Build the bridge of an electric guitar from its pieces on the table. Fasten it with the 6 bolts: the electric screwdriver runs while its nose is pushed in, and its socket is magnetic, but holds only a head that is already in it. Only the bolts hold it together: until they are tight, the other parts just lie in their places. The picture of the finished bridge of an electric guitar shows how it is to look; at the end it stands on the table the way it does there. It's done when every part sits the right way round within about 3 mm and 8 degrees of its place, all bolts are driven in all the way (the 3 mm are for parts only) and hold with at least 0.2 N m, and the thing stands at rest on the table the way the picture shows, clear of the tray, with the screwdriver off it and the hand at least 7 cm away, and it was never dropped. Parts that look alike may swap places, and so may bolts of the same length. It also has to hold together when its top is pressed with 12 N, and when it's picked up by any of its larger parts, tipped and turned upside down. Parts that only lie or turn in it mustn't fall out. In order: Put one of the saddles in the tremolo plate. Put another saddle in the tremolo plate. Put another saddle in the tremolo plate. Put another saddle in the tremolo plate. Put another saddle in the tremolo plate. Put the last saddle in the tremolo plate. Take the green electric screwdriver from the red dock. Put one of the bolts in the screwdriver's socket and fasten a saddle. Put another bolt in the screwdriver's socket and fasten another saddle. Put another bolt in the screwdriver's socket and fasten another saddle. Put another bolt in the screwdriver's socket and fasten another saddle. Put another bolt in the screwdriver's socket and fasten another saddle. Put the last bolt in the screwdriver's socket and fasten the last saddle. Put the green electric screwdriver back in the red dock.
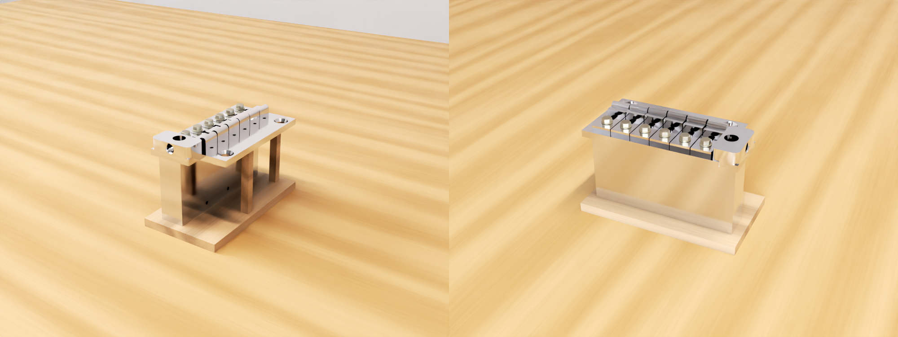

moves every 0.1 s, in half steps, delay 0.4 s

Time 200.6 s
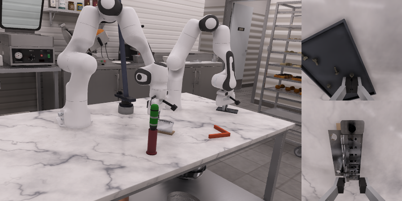C514 R514609578500600500465500406027e444472604 L642625701500600500427500432002e593476688

R502502499
hold
R503502500
hold
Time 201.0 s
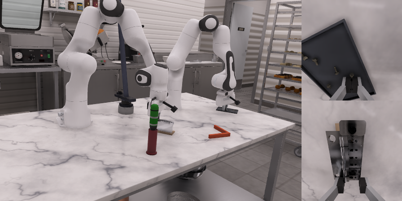C514 R515611578500600500465500406027e445474605 L642625701500600500427500432002e593476687

hold
hold
hold
hold
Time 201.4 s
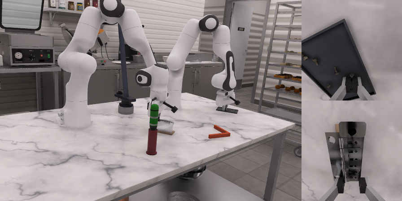C514 R515611578500600500465500406027e446474606 L642625701500600500427500432002e593476687

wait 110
R500500500500500500514
R500500500500500500509
hold
hold
R500496500
R500486500
